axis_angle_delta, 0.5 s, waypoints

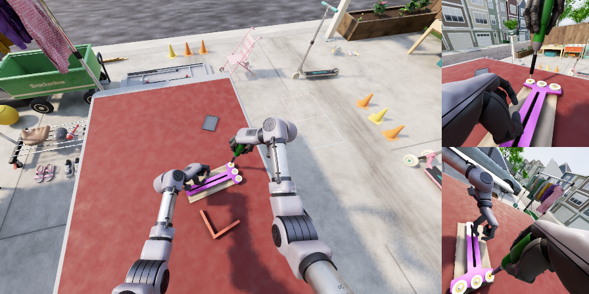R 631 -78 954, 4 18 -98, 32 93 18, 23, tips 15 28 124, 22 65 125, 5 67 125, -12 43 56, -28 40 51. L 569 68 801, -7 -54 -84, -94 32 -13, 5, tips 16 -32 108, 22 -60 109, 5 -44 74, -11 -40 66, -27 -38 59. Base. Head 0 58. Camera 229 0 1627, 53 0 -85, 0 -100 0

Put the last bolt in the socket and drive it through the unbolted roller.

right position: 0.1 0.0 -0.6; rotation: -0.01 -0.70 -0.71 0.7; gripper: 0.8; thumb: 0.4 3.1 -1.3; index: -0.1 -1.7 -0.6; middle: 0.0 -1.5 -0.7; ring: 0.0 0.0 0.0; little: 0.0 0.0 0.0
left position: 0.0 0.0 0.0; gripper: 0.5; thumb: 0.0 0.0 0.0; index: 0.0 0.0 0.0; middle: 0.0 0.0 0.0; ring: 0.0 0.0 0.0; little: 0.0 0.0 0.0
head: 0.2 0.0
